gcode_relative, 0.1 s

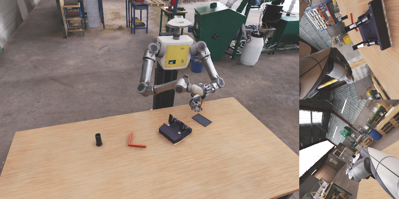R 688 58 1172, -12 99 5, 99 12 3, 0, tips 22 61 117, 21 38 77, 6 37 76, -10 33 70. L 692 -12 965, 97 5 -24, -6 100 -3, 0, tips 19 -45 122, 20 -57 123, 7 -48 68, -11 -47 61. Base. Camera 1713 -692 1892, -78 22 -58, 25 97 4

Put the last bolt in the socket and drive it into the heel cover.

T1 G91 G1 X-2.1 Y-1.6 Z-4.8 A0.1 B0.2 C0.5 S0.0
T2 G91 G1 X0.0 Y0.0 Z0.0 A0.0 B0.0 C-0.4 S0.0
